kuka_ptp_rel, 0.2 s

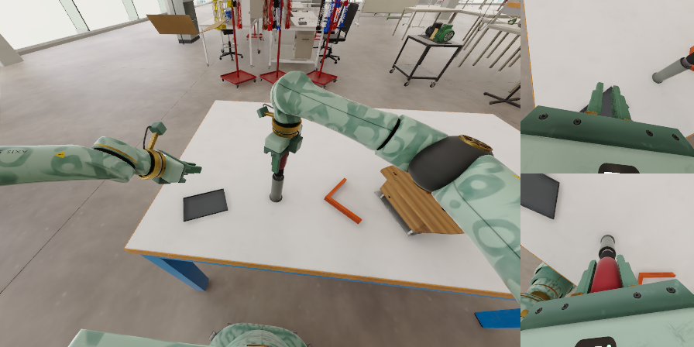R joints 93 10 -78 76 120 -119 45, 550 -14 927, 1 3 -100, 86 -51 -1, 35. L joints 117 69 -124 128 56 -42 -114, 522 241 917, 63 -33 -71, -46 -89 0, 16. Torso joints 260. Base. Head 6 48. Camera 178 8 1293, 67 6 -74, 10 -100 0

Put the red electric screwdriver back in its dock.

R: PTP_REL {A1 -0.01, A2 -0.01, A3 0.01, A4 -0.05, A5 -0.02, A6 0.00, A7 -0.04}
R: GRIP(24.7)
